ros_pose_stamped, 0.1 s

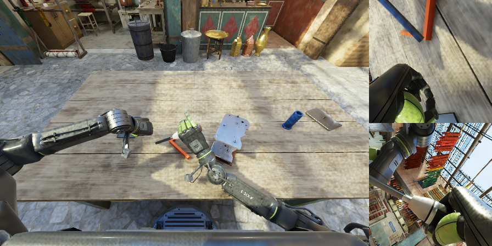R 441 8 165, 96 25 -15, -1 55 83, 0, tips 15 43 122, 21 49 125, 4 45 121, -12 47 122, -27 89 109. L 460 211 66, 35 48 -80, -36 86 36, 0, tips 18 -39 106, 19 -52 108, 6 -45 63, -11 -43 56, -22 -42 51. Base. Head 0 50. Camera 99 1 581, 64 0 -77, 0 -100 0
right_pose: {position: {x: 0.4414, y: 0.0080, z: 0.1654}, orientation: {x: 0.278, y: 0.706, z: 0.384, w: 0.526}}
right_gripper: {position: 0.0000}
right_thumb: {thumb_x: 0.0149, thumb_y: 0.0430, thumb_z: 0.1219}
right_index: {index_x: 0.0210, index_y: 0.0490, index_z: 0.1251}
right_middle: {middle_x: 0.0041, middle_y: 0.0446, middle_z: 0.1213}
right_ring: {ring_x: -0.0120, ring_y: 0.0472, ring_z: 0.1219}
right_little: {little_x: -0.0274, little_y: 0.0891, little_z: 0.1092}
left_pose: {position: {x: 0.4603, y: 0.2109, z: 0.0660}, orientation: {x: -0.140, y: 0.939, z: 0.224, w: 0.220}}
left_gripper: {position: 0.0000}
left_thumb: {thumb_x: 0.0178, thumb_y: -0.0392, thumb_z: 0.1061}
left_index: {index_x: 0.0191, index_y: -0.0519, index_z: 0.1076}
left_middle: {middle_x: 0.0063, middle_y: -0.0448, middle_z: 0.0631}
left_ring: {ring_x: -0.0105, ring_y: -0.0428, ring_z: 0.0562}
left_little: {little_x: -0.0221, little_y: -0.0417, little_z: 0.0507}
base: {forward: 0.0000, left: 0.0000, turn_left: 0.000}
head: {pan: 0.001, tilt: 0.872}

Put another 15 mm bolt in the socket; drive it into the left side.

right_pose: {position: {x: 0.4410, y: 0.0076, z: 0.1658}, orientation: {x: 0.278, y: 0.707, z: 0.384, w: 0.524}}
right_thumb: {thumb_x: 0.0196, thumb_y: 0.0645, thumb_z: 0.1127}
right_index: {index_x: 0.0182, index_y: 0.0225, index_z: 0.1103}
right_middle: {middle_x: 0.0043, middle_y: 0.0434, middle_z: 0.1206}
right_ring: {ring_x: -0.0120, ring_y: 0.0474, ring_z: 0.1219}
right_little: {little_x: -0.0272, little_y: 0.0892, little_z: 0.1095}
left_pose: {position: {x: 0.4548, y: 0.2073, z: 0.0681}, orientation: {x: -0.101, y: 0.940, z: 0.226, w: 0.234}}
left_thumb: {thumb_x: 0.0179, thumb_y: -0.0424, thumb_z: 0.1049}
left_index: {index_x: 0.0201, index_y: -0.0471, index_z: 0.1045}
left_middle: {middle_x: 0.0063, middle_y: -0.0443, middle_z: 0.0637}
left_ring: {ring_x: -0.0107, ring_y: -0.0430, ring_z: 0.0561}
left_little: {little_x: -0.0217, little_y: -0.0416, little_z: 0.0506}
base: {forward: 0.0000, left: 0.0001, turn_left: 0.000}
